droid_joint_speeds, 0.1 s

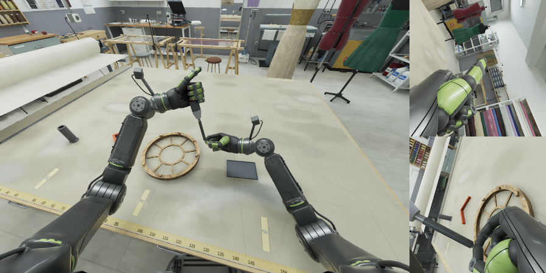R joints 22 20 -20 103 83 -59 62, 467 3 963, -27 96 2, 88 25 -41, 0, tips 18 41 106, 19 53 107, 7 45 62, -10 43 56, -22 42 51. L joints 44 16 -20 93 103 -53 61, 514 -7 1173, -36 -87 34, -89 43 16, 0, tips 65 -95 79, 23 -33 63, 5 -30 62, -11 -29 63, -29 -45 75. Torso joints 393. Base. Head 0 45. Camera 105 0 1365, 70 0 -71, 0 -100 0

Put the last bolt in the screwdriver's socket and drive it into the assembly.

[0.01, -0.02, -0.01, -0.05, 0.00, 0.01, -0.03, 1.00, 0.000, 0.000, 0.000, 0.000, 0.000, 0.000, 0.000, 0.000, 0.000, 0.000, 0.000, 0.000, 0.000, 0.000, 0.000, 0.00, 0.00, 0.00, 0.00, 0.00, 0.00, 0.00, 1.00, 0.000, 0.000, 0.000, 0.000, 0.000, 0.000, 0.000, 0.000, 0.000, 0.000, 0.000, 0.000, 0.000, 0.000, 0.000, 0.000, 0.000, 0.000, 0.00, 0.00, 0.00]
